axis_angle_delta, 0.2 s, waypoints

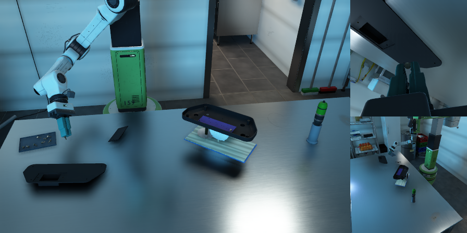R 688 -250 104, 72 17 -67, -62 58 -52, 8. Base. Camera 1738 37 844, -83 11 -55, 13 99 0

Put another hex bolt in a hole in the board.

position: 1.9 4.9 1.3; rotation: -0.76 0.05 0.65 13.5; gripper: 0.7
